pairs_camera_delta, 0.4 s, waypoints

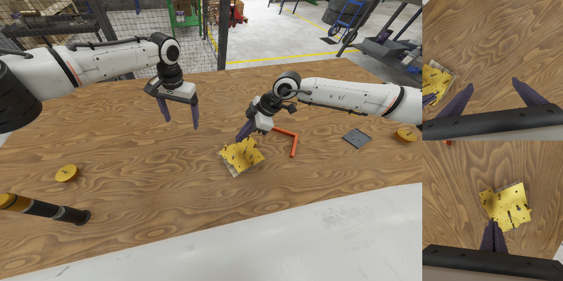R 115 -10 587, -34 53 77, -7 81 -59, 3. L -115 -74 565, 0 59 81, -95 -25 18, 110. Base. Head -12 54. Camera 552, 0 -59 -81

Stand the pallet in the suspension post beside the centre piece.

R: position x=+0 y=+4 z=+5 grip=-3 | L: position x=+0 y=-1 z=+0 | base forward=+0 left=+0 turn_left=+0.0
